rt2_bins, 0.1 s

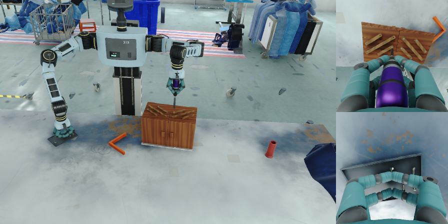R 498 -307 759, -2 -1 -100, -62 79 0, 0, tips 19 -5 108, 19 4 108, -19 6 108, -19 -6 108. L 480 351 1108, -1 0 -100, 0 -100 0, 9, tips 18 12 129, 19 -12 130, -19 -6 129, -19 6 130. Base. Camera 1777 289 1832, -83 2 -56, -1 100 5

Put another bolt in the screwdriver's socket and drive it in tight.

0 128 128 131 128 128 128 255 128 128 128 128 128 128 128 128 128 128 128 128 128 128 128 128 128 128 255 128 128 128 128 128 128 128 128 128 128 128 128 128 128 128
